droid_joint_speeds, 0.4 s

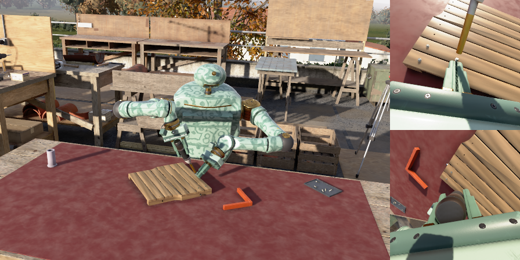R joints 122 41 -87 95 -100 96 -139, 583 -129 189, 9 37 -93, -21 -90 -38, 32. L joints 91 30 -88 121 54 -61 -116, 527 -51 53, 45 -65 -62, -82 -57 0, 2. Torso joints 149. Base. Camera 2092 -129 826, -94 3 -33, 2 100 3

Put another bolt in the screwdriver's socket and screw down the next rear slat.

[0.02, -0.11, -0.09, -0.04, -0.07, 0.11, 0.41, 1.00, 0.00, 0.00, 0.00, 0.00, 0.00, 0.00, 0.00, 1.00, 0.000, 0.000, 0.000, 0.000]
